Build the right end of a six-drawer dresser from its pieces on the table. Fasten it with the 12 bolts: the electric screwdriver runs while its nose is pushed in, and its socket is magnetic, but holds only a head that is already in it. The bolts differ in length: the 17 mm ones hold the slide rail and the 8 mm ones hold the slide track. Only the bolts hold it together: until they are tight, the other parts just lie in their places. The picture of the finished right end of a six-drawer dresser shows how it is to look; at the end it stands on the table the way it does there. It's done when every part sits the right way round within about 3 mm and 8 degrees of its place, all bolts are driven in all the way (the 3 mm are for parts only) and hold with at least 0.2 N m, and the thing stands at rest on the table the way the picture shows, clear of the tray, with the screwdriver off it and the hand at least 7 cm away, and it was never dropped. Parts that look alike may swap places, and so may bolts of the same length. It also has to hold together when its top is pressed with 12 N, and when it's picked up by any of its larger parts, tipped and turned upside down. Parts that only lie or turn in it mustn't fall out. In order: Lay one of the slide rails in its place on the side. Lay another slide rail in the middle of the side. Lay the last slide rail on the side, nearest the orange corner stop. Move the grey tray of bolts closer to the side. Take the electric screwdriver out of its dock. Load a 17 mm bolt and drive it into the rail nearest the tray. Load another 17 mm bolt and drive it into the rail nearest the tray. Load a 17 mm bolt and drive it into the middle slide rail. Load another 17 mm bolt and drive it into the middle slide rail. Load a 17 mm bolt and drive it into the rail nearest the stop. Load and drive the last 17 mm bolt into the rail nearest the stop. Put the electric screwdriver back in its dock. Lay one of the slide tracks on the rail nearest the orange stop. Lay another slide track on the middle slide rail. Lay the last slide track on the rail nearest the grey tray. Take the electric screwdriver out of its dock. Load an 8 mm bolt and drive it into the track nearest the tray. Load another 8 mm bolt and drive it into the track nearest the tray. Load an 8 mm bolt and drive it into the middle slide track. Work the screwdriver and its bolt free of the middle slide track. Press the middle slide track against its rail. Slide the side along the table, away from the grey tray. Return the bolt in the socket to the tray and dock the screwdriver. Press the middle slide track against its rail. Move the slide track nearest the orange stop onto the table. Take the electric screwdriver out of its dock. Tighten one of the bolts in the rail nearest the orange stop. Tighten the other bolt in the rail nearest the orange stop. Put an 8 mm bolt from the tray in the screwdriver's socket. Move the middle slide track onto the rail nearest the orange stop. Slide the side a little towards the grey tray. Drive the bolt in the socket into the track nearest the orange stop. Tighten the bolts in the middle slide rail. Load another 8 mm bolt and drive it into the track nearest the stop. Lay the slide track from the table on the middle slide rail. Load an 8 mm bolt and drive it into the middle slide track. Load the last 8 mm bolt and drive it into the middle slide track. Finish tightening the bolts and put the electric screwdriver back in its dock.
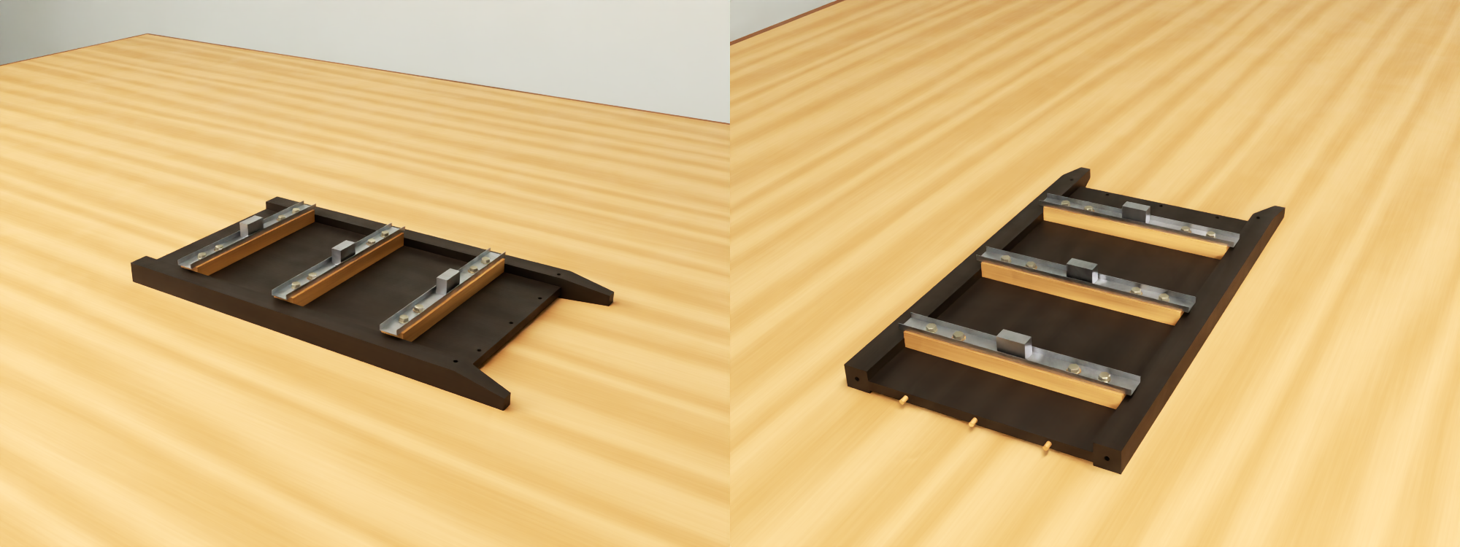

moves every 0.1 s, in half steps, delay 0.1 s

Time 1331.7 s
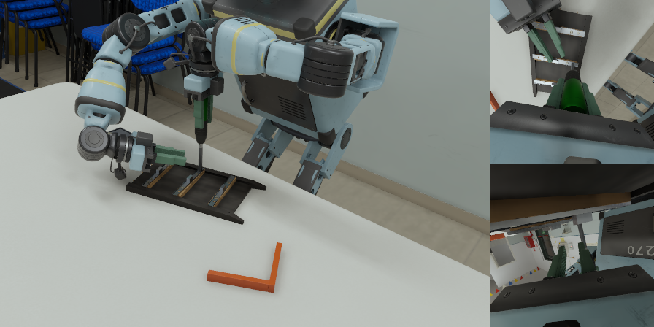C530 R471657525596521519481500598024e427599576 L481638533502600497542502591031e541581487

hold
hold
hold
hold
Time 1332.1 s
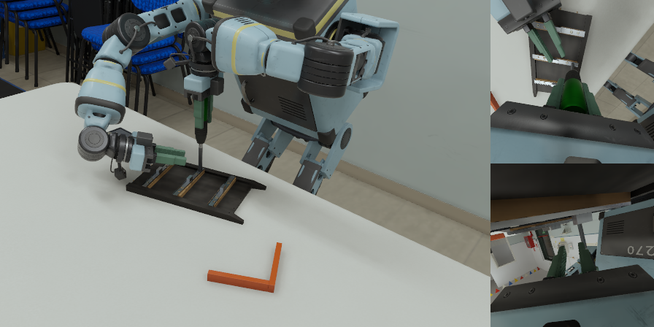C530 R471657525596521519481500598024e427599576 L481638533502600497542502591030e541581487

hold
hold
hold
hold
